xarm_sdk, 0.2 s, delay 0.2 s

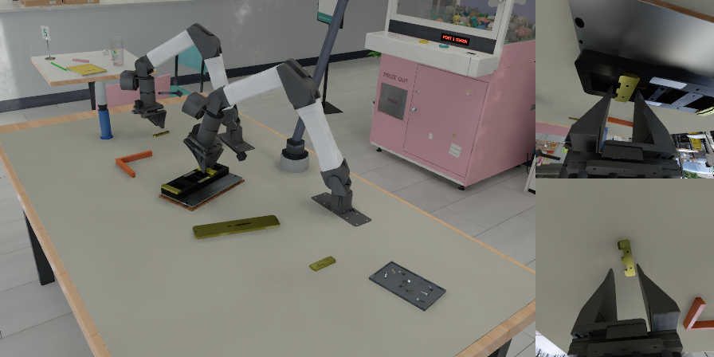R 270 -517 41, 1 0 -100, -16 99 0, 37. L 305 -63 47, 12 -38 -92, 94 34 -2, 36. Camera 965 1171 723, -52 -72 -45, -82 58 3
right.set_servo_cartesian([269.9, -517.2, 41.4, 180.0, 0.5, -170.8])
right.set_gripper_position(417)
left.set_servo_cartesian([304.8, -63.3, 47.4, -179.0, 23.5, 110.0])
left.set_gripper_position(413)

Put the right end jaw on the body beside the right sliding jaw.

right.set_servo_cartesian([269.1, -514.0, 21.5, 179.9, 0.4, -170.9])
right.set_gripper_position(419)
left.set_servo_cartesian([319.8, -42.5, 88.2, -179.0, 23.6, 112.1])
left.set_gripper_position(476)
